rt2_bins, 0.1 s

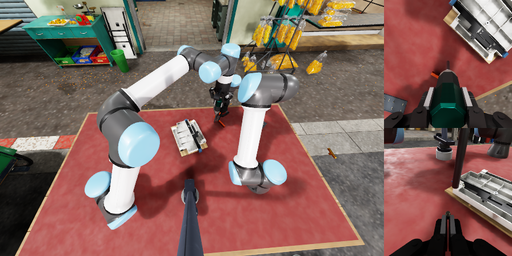R 494 -237 105, -81 45 -37, 46 88 7, 2. L 443 -197 317, -3 0 -100, 50 87 -1, 33. Camera -89 -5 852, 56 -4 -83, -6 -100 0

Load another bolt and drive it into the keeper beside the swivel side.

0 120 134 128 125 131 127 255 128 128 128 128 128 128 254
